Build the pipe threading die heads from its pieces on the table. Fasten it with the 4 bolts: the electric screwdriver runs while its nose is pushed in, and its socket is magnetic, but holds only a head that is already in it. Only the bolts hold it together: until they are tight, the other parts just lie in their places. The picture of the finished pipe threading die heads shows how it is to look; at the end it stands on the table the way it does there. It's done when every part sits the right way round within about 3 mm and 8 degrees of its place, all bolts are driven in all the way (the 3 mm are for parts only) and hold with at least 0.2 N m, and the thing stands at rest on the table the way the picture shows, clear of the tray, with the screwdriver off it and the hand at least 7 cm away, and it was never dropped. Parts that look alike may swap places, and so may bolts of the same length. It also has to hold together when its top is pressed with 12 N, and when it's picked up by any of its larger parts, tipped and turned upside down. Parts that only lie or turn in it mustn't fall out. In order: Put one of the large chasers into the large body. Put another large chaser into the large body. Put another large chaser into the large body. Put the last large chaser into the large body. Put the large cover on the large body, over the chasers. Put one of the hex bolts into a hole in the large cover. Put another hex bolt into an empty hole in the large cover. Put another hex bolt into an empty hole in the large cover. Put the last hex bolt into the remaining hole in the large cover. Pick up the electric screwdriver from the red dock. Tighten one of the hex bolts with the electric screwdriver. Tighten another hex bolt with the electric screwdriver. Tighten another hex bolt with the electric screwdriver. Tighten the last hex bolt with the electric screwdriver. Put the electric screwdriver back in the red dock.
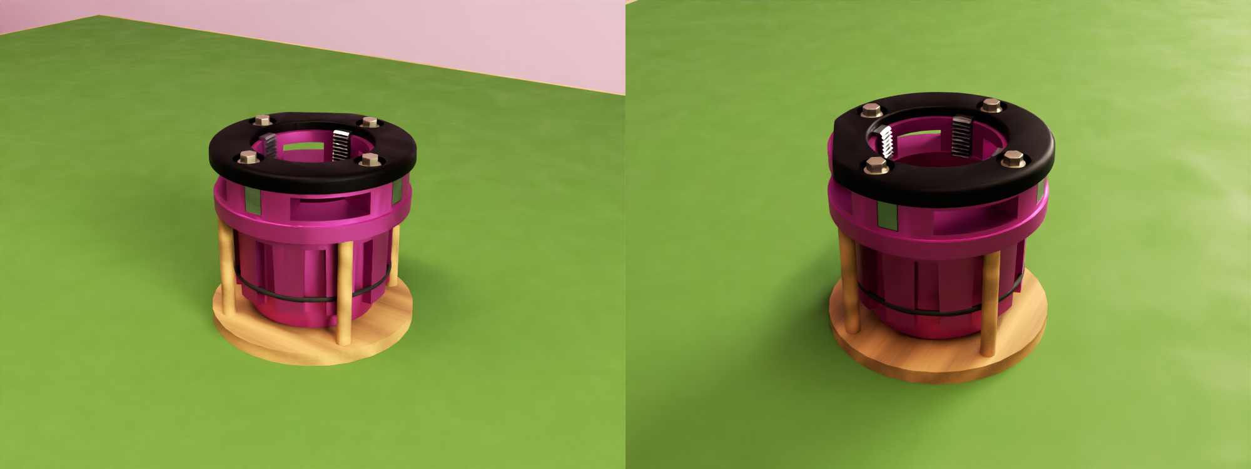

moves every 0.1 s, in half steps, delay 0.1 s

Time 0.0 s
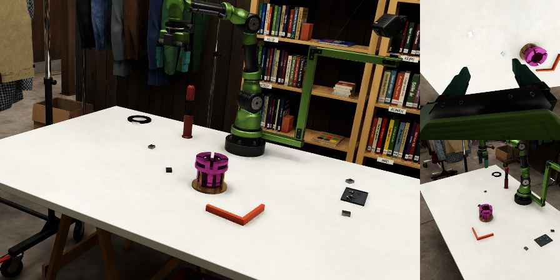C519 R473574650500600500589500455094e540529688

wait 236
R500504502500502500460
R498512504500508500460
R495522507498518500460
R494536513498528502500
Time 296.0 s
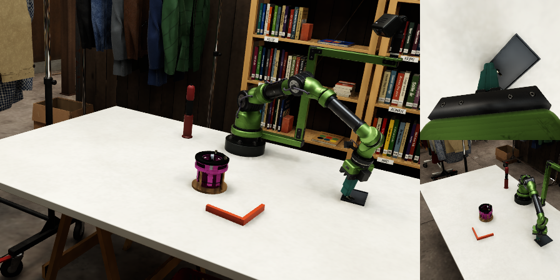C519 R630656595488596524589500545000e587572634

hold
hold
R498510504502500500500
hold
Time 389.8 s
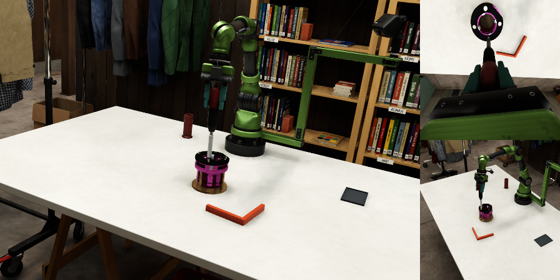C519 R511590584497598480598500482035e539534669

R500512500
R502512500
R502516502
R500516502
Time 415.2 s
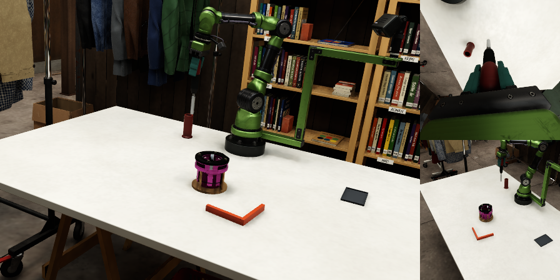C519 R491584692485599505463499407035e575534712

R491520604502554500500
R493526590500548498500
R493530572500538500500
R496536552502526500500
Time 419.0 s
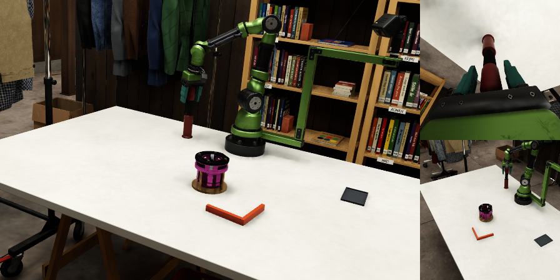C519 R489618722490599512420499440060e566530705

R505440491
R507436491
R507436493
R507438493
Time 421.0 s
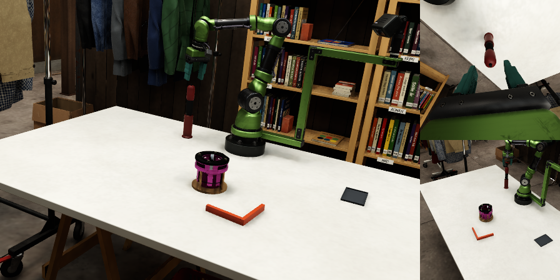C519 R491594719490599512420499439060e574533707

done
